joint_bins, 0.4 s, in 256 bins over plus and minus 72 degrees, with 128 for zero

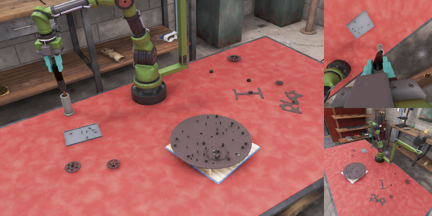R joints 47 16 -60 93 -14 95 -107, -47 -384 258, 0 0 -100, -52 -86 0, 29. Camera 1238 -579 917, -72 37 -59, 50 87 -6

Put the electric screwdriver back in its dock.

129 128 128 128 128 128 127 62
